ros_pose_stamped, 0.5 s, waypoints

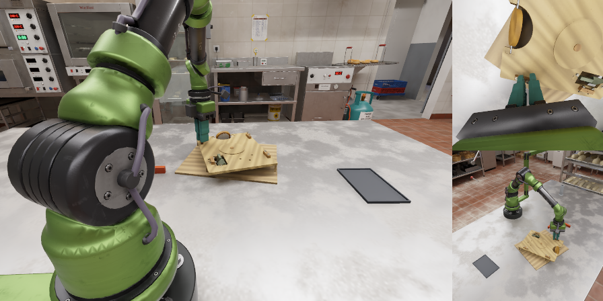R 478 -62 58, 0 0 -100, -79 -62 0, 11. Camera -174 -122 314, 90 -2 -43, -3 -100 -1
pose: {position: {x: 0.4783, y: -0.0618, z: 0.0584}, orientation: {x: -0.899, y: 0.438, z: -0.001, w: 0.000}}
gripper: {position: 0.0114}

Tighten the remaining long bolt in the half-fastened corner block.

pose: {position: {x: 0.4776, y: -0.0628, z: 0.0582}, orientation: {x: -0.896, y: 0.445, z: -0.001, w: 0.000}}
gripper: {position: 0.0084}
